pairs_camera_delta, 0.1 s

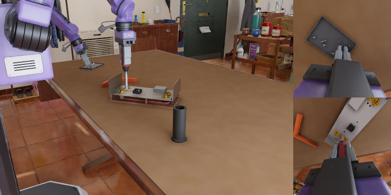R -87 -153 1080, 2 93 35, 44 31 -84, 28. L -366 -217 1629, 39 85 36, 11 34 -93, 7. Base. Camera 1155, -2 -94 -35

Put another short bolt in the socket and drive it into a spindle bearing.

R: position x=+0 y=+1 z=+1 rotation rx=-0.2 ry=+0.0 rz=+0.2 grip=-28 | L: position x=+1 y=+0 z=+0 rotation rx=+0.0 ry=+0.0 rz=+0.1 grip=+2 | base forward=+0 left=+0 turn_left=+0.0
